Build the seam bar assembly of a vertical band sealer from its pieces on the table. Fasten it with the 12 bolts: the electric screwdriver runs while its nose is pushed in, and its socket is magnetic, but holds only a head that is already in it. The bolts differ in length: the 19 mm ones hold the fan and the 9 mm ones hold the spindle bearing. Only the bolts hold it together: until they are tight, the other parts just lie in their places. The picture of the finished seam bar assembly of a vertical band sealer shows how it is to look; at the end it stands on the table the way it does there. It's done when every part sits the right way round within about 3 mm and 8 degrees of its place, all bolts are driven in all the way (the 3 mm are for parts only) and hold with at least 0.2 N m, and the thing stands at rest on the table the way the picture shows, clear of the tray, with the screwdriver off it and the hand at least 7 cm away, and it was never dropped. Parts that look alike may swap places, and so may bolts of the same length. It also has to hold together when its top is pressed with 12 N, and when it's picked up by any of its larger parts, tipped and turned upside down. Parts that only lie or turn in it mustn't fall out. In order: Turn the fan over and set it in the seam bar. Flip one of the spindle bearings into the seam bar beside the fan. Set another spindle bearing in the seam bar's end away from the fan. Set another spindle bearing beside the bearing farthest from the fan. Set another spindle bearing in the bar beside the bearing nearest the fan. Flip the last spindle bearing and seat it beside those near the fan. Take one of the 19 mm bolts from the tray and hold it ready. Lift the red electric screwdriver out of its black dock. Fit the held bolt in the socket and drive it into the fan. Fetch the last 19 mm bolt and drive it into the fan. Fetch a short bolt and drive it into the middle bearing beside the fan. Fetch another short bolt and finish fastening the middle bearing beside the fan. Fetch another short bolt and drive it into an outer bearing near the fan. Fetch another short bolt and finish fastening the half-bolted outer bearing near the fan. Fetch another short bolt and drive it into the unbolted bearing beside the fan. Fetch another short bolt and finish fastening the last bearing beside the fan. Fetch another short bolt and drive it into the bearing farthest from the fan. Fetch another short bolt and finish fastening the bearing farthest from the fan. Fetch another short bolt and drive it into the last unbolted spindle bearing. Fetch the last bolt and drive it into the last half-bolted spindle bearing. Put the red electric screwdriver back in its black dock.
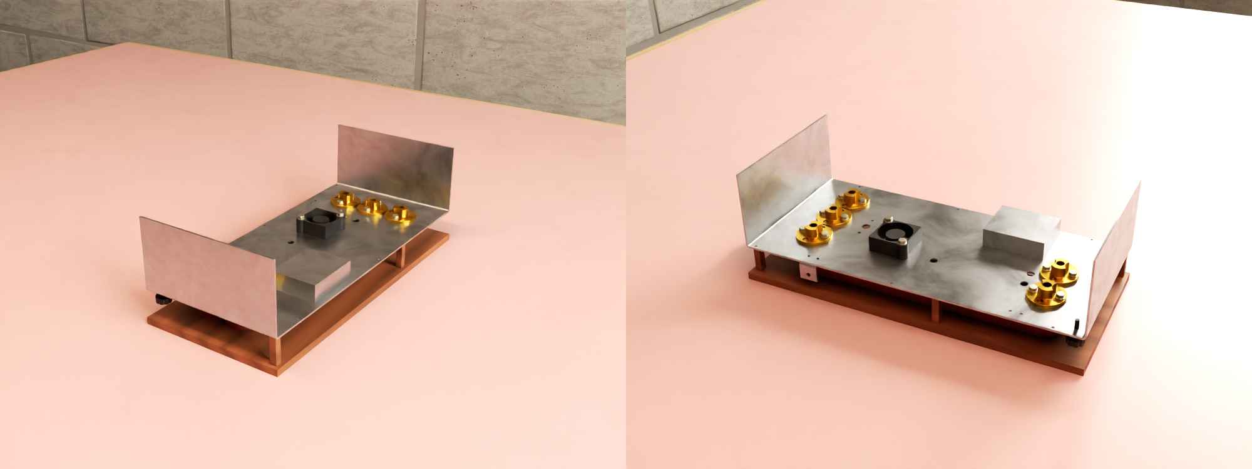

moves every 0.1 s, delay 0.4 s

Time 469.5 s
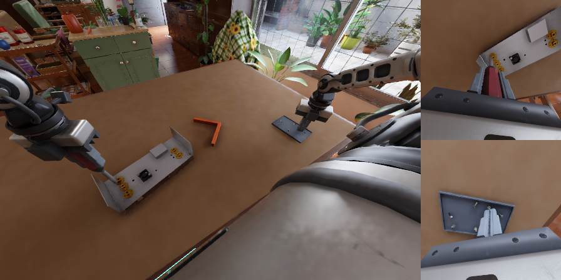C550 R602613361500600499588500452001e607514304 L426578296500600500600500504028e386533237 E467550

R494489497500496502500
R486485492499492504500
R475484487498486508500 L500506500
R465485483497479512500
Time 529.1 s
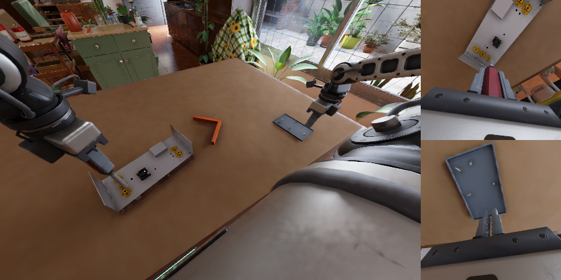C550 R605605353499600500577501563006e613513291 L443572287501600500593499463028e391534239 E467550

R500501498500454500500
R500500498500454500500
R500500498500454500500
R499501498500454500500
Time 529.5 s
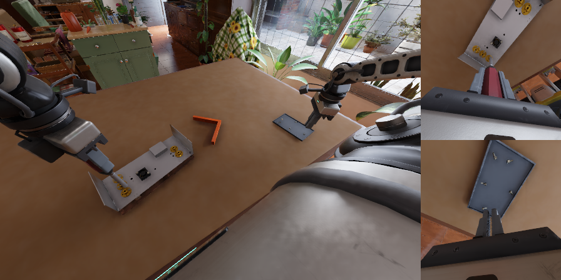C550 R605605352499600500518500598006e614513291 L443572287501600500593499463028e391533239 E467550

R499502499500457500500
R500503499500463500500
R500504499500470500500
R500503499500480500500
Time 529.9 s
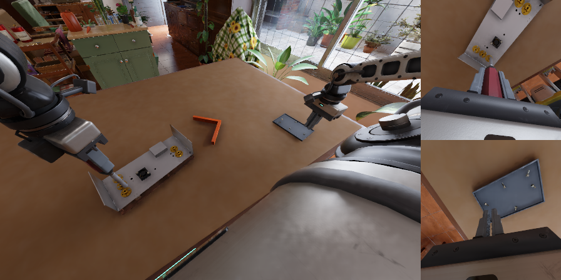C550 R605606351499600499452500588006e614514290 L443572287501600500593499463028e391534239 E467550

R499502499500489500500
R500500499500495500500
R500500500
hold
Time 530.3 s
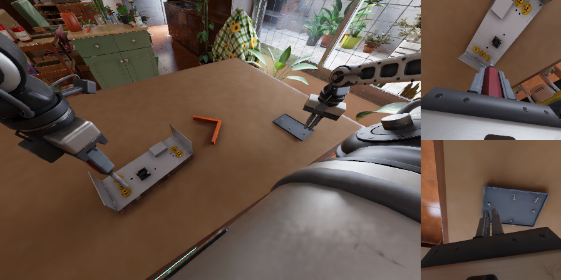C550 R604607351499600499415500553006e614515290 L443572287501600500593499463028e391534239 E467550

hold
hold
hold
hold
hold
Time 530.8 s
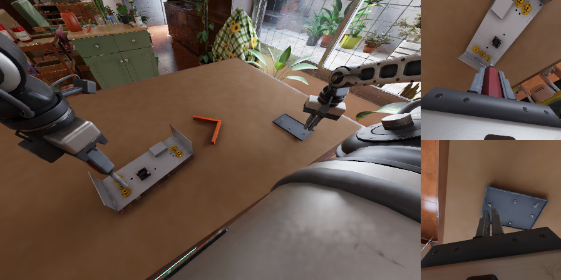C550 R604607351499600499412500547006e615515290 L443572287501600500593499463028e391534239 E467550

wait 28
R500502500
R500504500500499500500
R500507499
R500509499500499499500
R500510500
R500510500500499500500
R500508500
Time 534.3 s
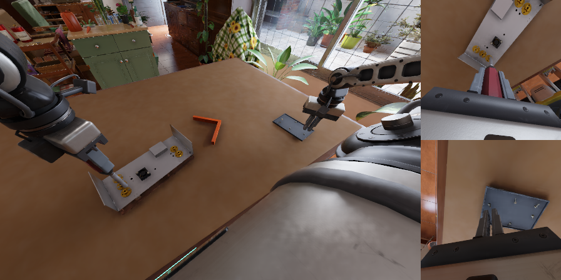C550 R604608351499600499411500546006e614515290 L443572287501600500593499463028e391534239 E467550

R500505500
hold
R500501500500500500494
hold
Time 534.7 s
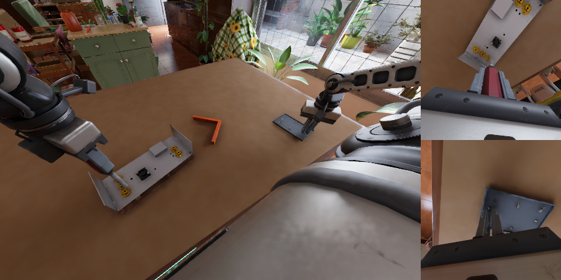C550 R604613350500600499411500545006e614517292 L443572287501600500593499463028e391534239 E467550

hold
hold
hold
hold
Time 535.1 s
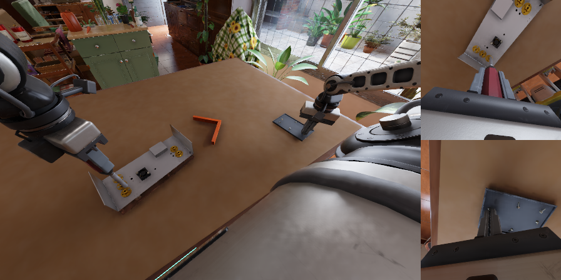C550 R604613351500600499411500545001e614517292 L443572287501600500593499463028e391534239 E467550

hold
Re497494504
hold
hold
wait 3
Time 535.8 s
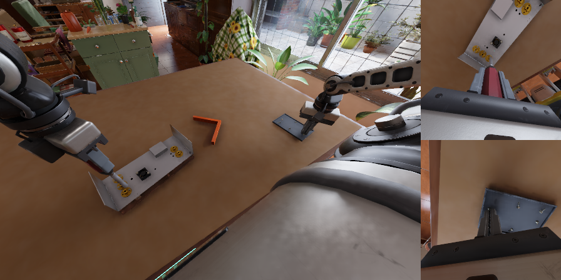C550 R604613351500600499411500545001e614516293 L443572287501600500593499463028e391534239 E467550

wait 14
L501498500
R500498500 L502494500
R499494499 L506489501500499500500
R494489497500501502500 L513484503500497500500
R486485494498503504500 L522481505500495500500
R474484489496504507500 L531480506500492500500
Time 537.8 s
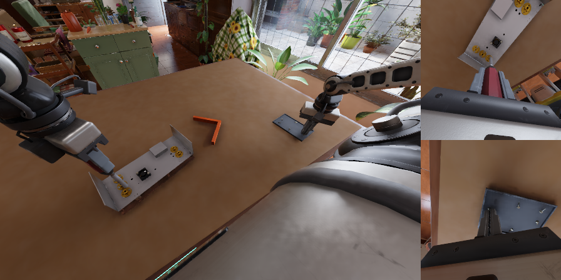C550 R604614351500600499411500545001e613516293 L443572287501600500593499463028e391534239 E467550

R465485484495506510500 L538482508500491500500
R456489480494508513500 L541485509500490500500
R451492478492508515500 L543488509500490500500
R449494477491508515500 L544490509501489500500
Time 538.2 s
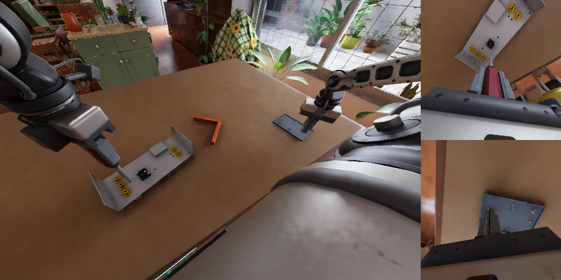C550 R600608349496600497412498548001e614514291 L450565288501600500595499469028e394530244 E467550

R449495477491509515500 L542492508501490500500
R449495476490509515500 L537494507500492500500
R449495477489508515500 L529497506500494500500
R449494477489508515500 L520499504500496500500
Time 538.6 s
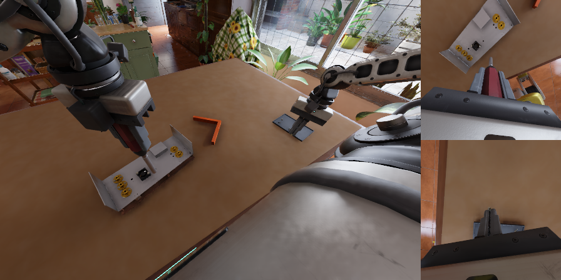C550 R581604340476597489419487558001e614511289 L468559292500600500599500483028e406524256 E467550

R449494477489507514500 L512501503500497500500
R449494477489507514500
R450493477488507514500
R450493477488507514500
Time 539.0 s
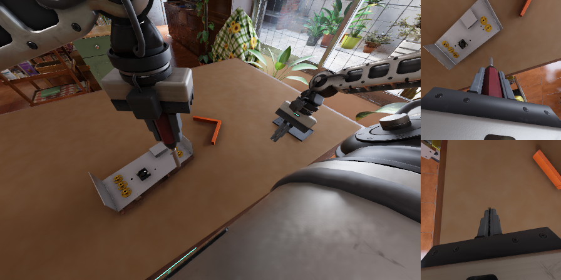C550 R558602330454587480431480570001e614513289 L483557295500600500600500495028e419520265 E467550

R450493477487506513500
R451493478487506513500
R451493478487505513500
R451492478486505513500
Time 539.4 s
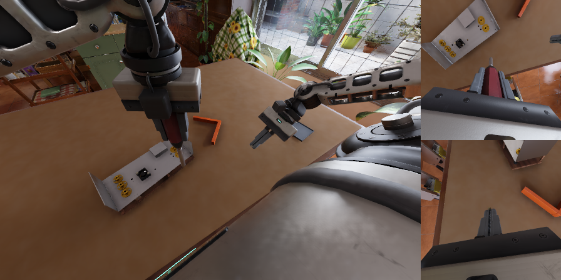C550 R536599320435571472444481580001e614518293 L485557296500600500600500497028e422520266 E467550

R451492478486504512500
R452493478487504512500
R454493478488503511500
R459495481490503509500
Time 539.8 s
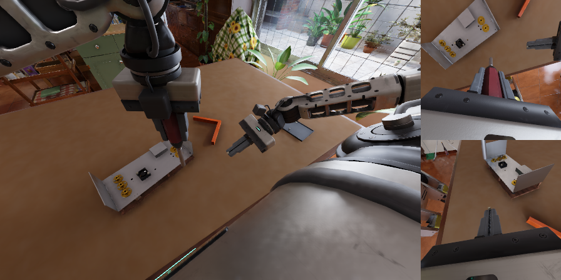C550 R515596310421551465454488588001e612527299 L485557296500600500600500497028e422520266 E467550

R466496485493502506500
R477498490496501503500
R486499494
R494499497500500501500
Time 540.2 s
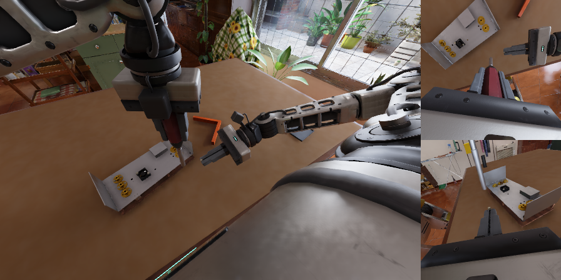C550 R494592301412530462459498591001e605540307 L485557296500600500600500497028e422520266 E467550

hold
R500500500
hold
Re503508495 Le498487496
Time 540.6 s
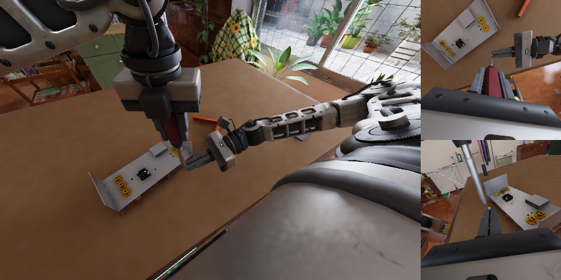C550 R485592297411524462461501592001e600549311 L485557296500600500600500497028e422520266 E467550

hold
hold
hold
hold
hold
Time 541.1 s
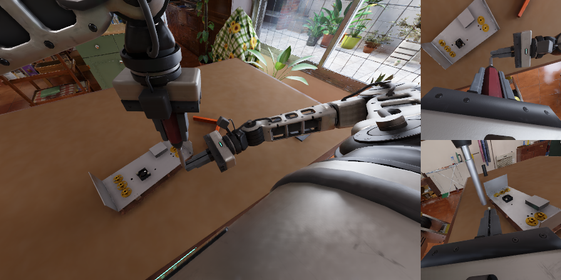C550 R485591297411523462461501592001e600550311 L485558296500600500600500497028e421518265 E467550

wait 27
L500500501500496500500
L500501503500488500500
L501502504500483500500
L501503504501481500500
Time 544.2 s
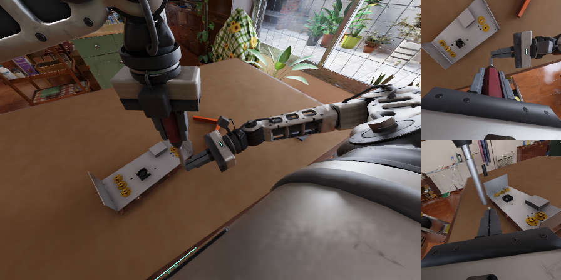C550 R485591297411523462461501592001e600550310 L485557296500600500600500497028e421516265 E467550

L500503503501485500500
L500502501500493500500
L500501500
L500502500
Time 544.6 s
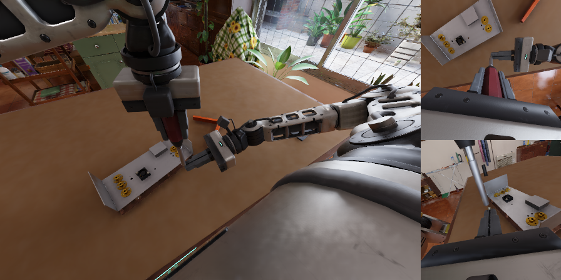C550 R485591297411523462461501592001e600550310 L485558297500600500599500512028e422516265 E467550

L500502500500500500500
L500502500
L500502500500496500500
L500501500500489500500
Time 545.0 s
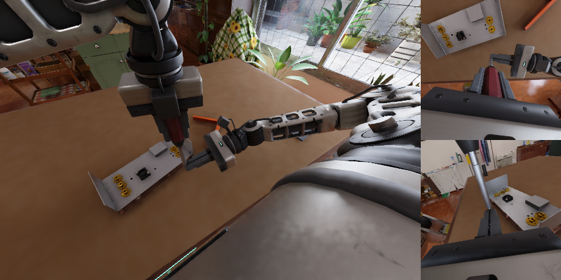C550 R485591297411523462461501592001e600550310 L485559297500600500597500525028e422516265 E467550

L500499500500490500500
L500499500500500500500
L500500499500510500500
L500500499500516500500
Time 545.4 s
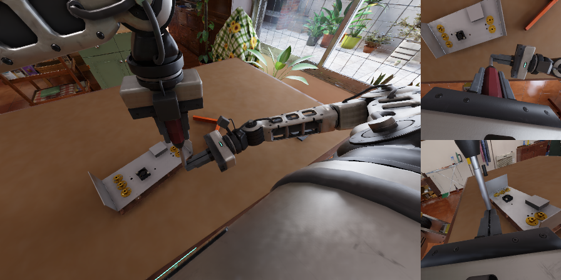C550 R485591297411523462461501592001e600550310 L485560297500600500596500527028e422516265 E467550

L501499500500516500500
L501499501500513500500
L500499500500504500500
L500500500500492499500
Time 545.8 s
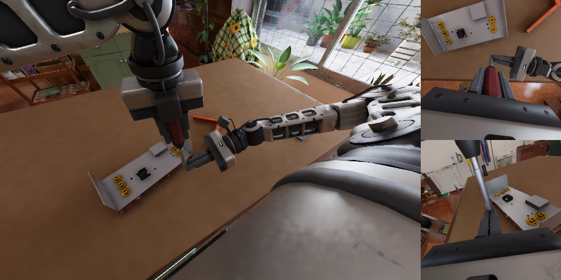C550 R485591297411523462461501592001e600550310 L485560297500600500596500529028e421516265 E467550

L499500500500488499500
L500499500500493500500
hold
hold
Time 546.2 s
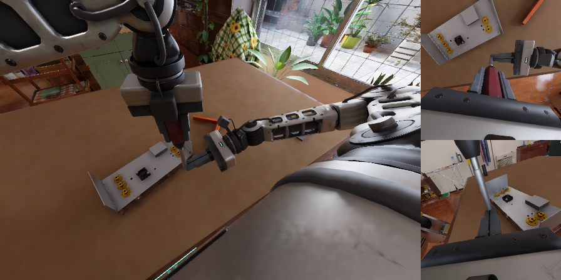C550 R485591297411523462461501592001e600550310 L485560297499600500599501513028e422517266 E467550

hold
Le499491497
hold
hold
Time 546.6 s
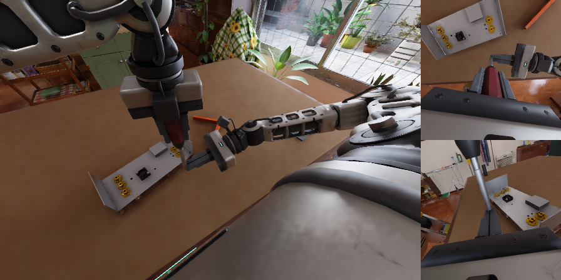C550 R485591297411523462461501592001e600550310 L485560297500600500597500523028e422516265 E467550

hold
hold
hold
hold
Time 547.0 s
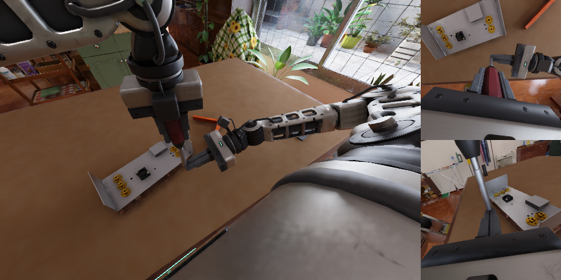C550 R485591297411523462461501592001e600550310 L485560297500600500597500523028e421514265 E467550

hold
hold
hold
hold
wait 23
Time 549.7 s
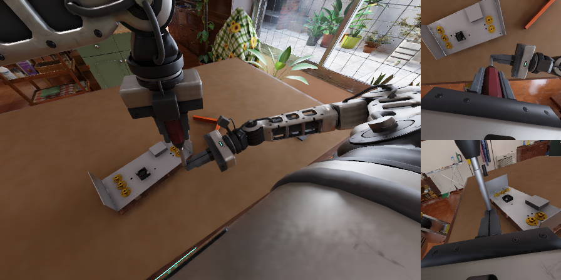C550 R485591297411523462461501592001e600550310 L485560297500600500597500523028e421514265 E467550

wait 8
R500500500500500500514
R500500500500500500509
hold
hold
R501500500
R505500502499500499500 L497497499
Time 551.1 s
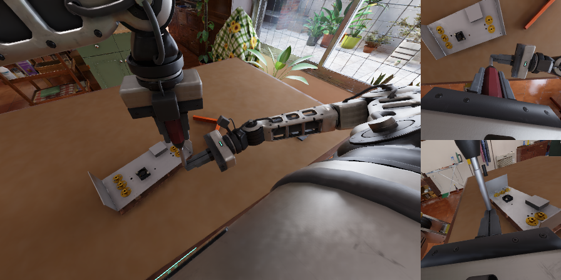C550 R485591297411523462461501592009e600550310 L485560297500600500597500523028e421514265 E467550

R511500506497501497503 L493495498
R520502513492502493503 L484494494
R529504521486504488495 L474495491
R537504528480507481500 L463499488
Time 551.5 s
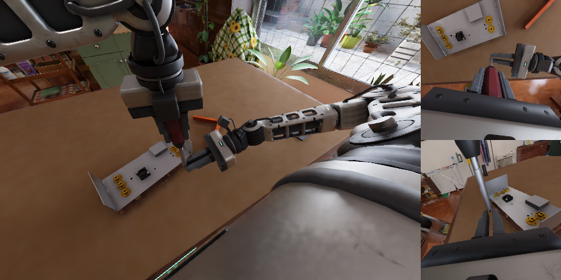C550 R485591297411523462461501592009e600550310 L485560297500600500597500523028e421514265 E467550

R541503532475510476500 L456503486
R541502536472512473500 L451507484
R540503539471514472500 L450510484500500500500
R542504539472516471500 L451514484
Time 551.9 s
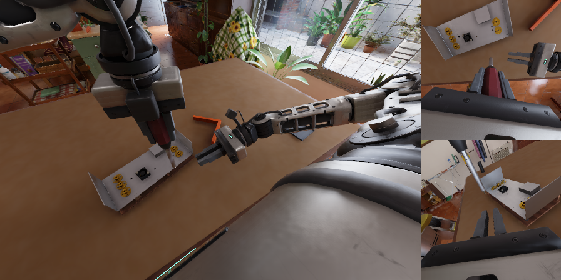C550 R495592304413530462467520592004e604543308 L476558295500600500597500523028e415514261 E467550

R544505537473518471500 L455517485
R546506534474520471500 L463519487
R547506532475522471500 L472519490
R549505530477524471500 L483516494
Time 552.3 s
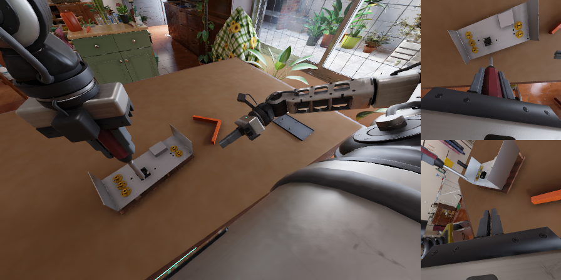C550 R514593320421548461501564577004e608533304 L455562288500600501597499523028e399518248 E467550

R550505527478525471500 L491511497
R552505524480526472500 L496506499
R553506522481528472500
R554504519483530472500 L500499500
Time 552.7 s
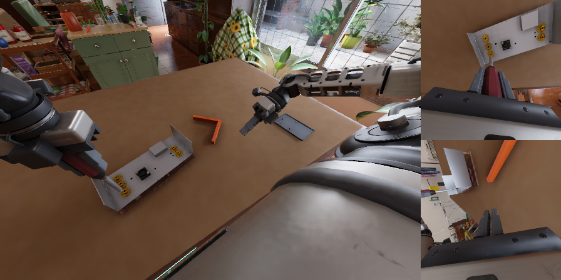C550 R534595334433564462551576541004e610530303 L441570283500600500597500523028e389524234 E467550

R555504517485530473500
R555505516487530474500
R554508516489530475500
R546511514492526479500
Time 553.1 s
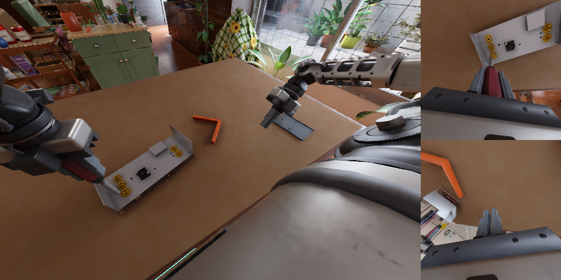C550 R556597344449578465585552492004e610528302 L439573282500600500597500523028e388526232 E467550

R535514511494521484500
R523514508496513490500
R513512504498507494500
R505507501
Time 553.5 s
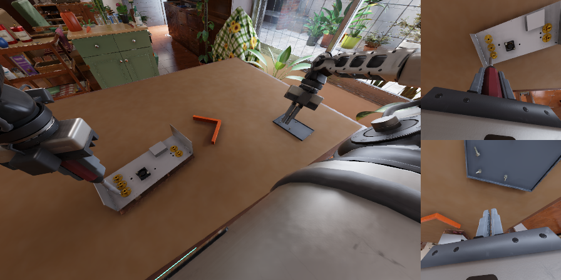C550 R580599351465588468583513446004e610526301 L439573282500600500597500523028e388526232 E467550

hold
hold
hold
hold
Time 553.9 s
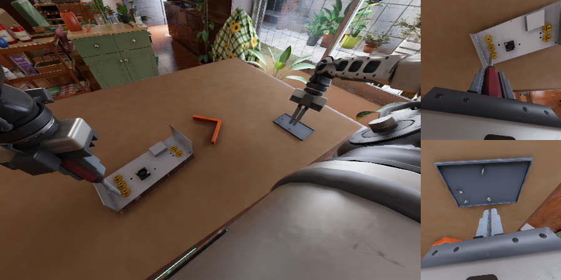C550 R588605354472591469573499432004e609530303 L439573282500600500597500523028e388526232 E467550

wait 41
R501501500 L500500500
R501503500 L500501501
R500506500 L500502502
R500508500 L500503502
R500510500501501500500 L500504501
R500511499 L500504500
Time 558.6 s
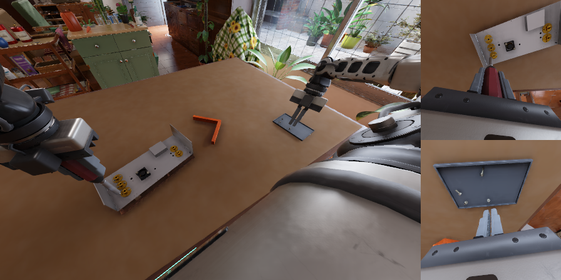C550 R589605354472591469574500432004e609530303 L439573282500600500597500523028e388526232 E467550

R500509499500500500500 L500503500
R500506500 L500502500
R500504501 L500502500
R502502502 L500502500
